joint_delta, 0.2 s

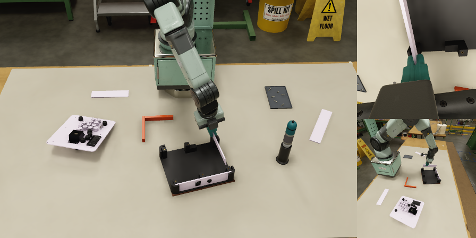R joints 15 50 33 107 -21 38 12, 429 88 131, -16 18 -97, 25 -94 -21, 3. Camera 1419 -57 1168, -71 2 -70, 2 100 0

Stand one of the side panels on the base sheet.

R354464405530443443629498
